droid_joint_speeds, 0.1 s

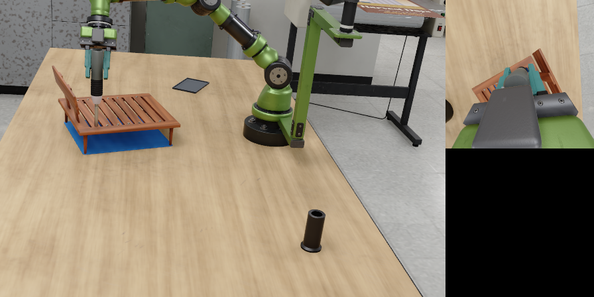R joints 9 47 39 53 -30 94 -101, 538 172 231, 1 45 -89, 100 0 1, 36. Camera 432 1802 748, -14 -90 -40, -99 11 10

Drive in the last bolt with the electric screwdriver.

[0.01, 0.00, 0.00, 0.02, 0.01, -0.02, 0.01, 0.72]
